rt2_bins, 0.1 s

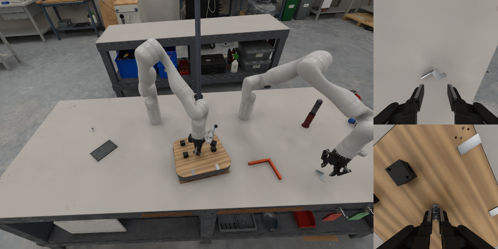R 425 -35 92, 0 0 -100, 94 -35 0, 11. L 570 618 86, 0 0 -100, 97 25 0, 46. Camera 1043 -77 929, -71 -2 -71, 2 100 -5

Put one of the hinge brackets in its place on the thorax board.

0 128 128 131 128 128 128 250 128 128 128 128 128 128 119
